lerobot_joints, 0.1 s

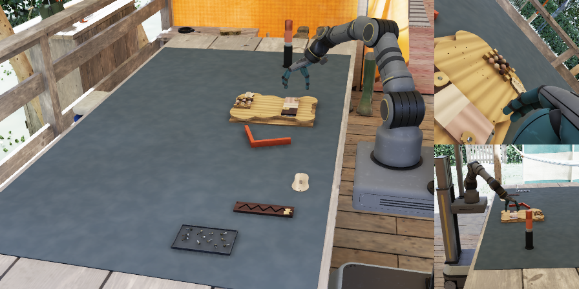R joints 72 45 18 69 27 52 -77, 414 -422 77, 1 1 -100, 100 4 2, 66, tips 13 0 105, 18 78 106, 3 78 105. Torso joints 429. Base. Camera 179 1505 831, 25 -85 -46, -97 -26 -4
{"j1.pos": 71.6, "j2.pos": 45.3, "j3.pos": 17.6, "j4.pos": 69.2, "j5.pos": 26.9, "j6.pos": 52.0, "j7.pos": -77.1, "grip.pos": 81, "thumb_x.pos": 12.8, "thumb_y.pos": -0.3, "thumb_z.pos": 104.5, "index_x.pos": 18.1, "index_y.pos": 77.7, "index_z.pos": 105.8, "middle_x.pos": 3.0, "middle_y.pos": 78.0, "middle_z.pos": 105.3, "t1.pos": 428.9, "forward.pos": 0.0, "left.pos": 0.0, "turn_left.pos": 0.0}

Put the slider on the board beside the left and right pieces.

{"j1.pos": 71.6, "j2.pos": 45.3, "j3.pos": 17.6, "j4.pos": 69.2, "j5.pos": 26.9, "j6.pos": 51.9, "j7.pos": -77.1, "grip.pos": 80, "thumb_x.pos": 12.8, "thumb_y.pos": -1.7, "thumb_z.pos": 104.6, "index_x.pos": 16.6, "index_y.pos": 81.2, "index_z.pos": 105.8, "middle_x.pos": 3.0, "middle_y.pos": 68.0, "middle_z.pos": 102.8, "t1.pos": 428.9, "forward.pos": 0.0, "left.pos": -0.1, "turn_left.pos": 0.0}
